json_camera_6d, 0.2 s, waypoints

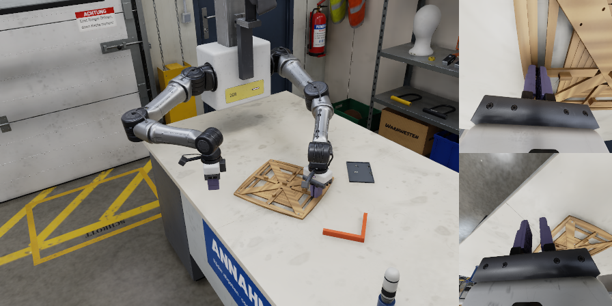R -56 110 1333, 6 86 51, -5 -50 86, 17. L 328 148 1428, 6 86 50, -68 -33 65, 5. Base. Camera 896, -6 -86 -51
{"right": {"position": [-0.056, 0.110, 1.333], "rotation": [-0.997, 0.080, -0.010, -0.049, -0.503, 0.863], "gripper": 0.017}, "left": {"position": [0.328, 0.148, 1.428], "rotation": [-0.728, 0.382, -0.569, -0.683, -0.328, 0.653], "gripper": 0.005}, "base": [0.000, 0.000, 0.000]}

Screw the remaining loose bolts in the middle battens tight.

{"right": {"position": [-0.055, 0.109, 1.335], "rotation": [-0.997, 0.080, -0.009, -0.049, -0.505, 0.862], "gripper": 0.017}, "left": {"position": [0.332, 0.156, 1.438], "rotation": [-0.733, 0.385, -0.561, -0.677, -0.337, 0.654], "gripper": 0.000}, "base": [0.000, 0.000, 0.000]}
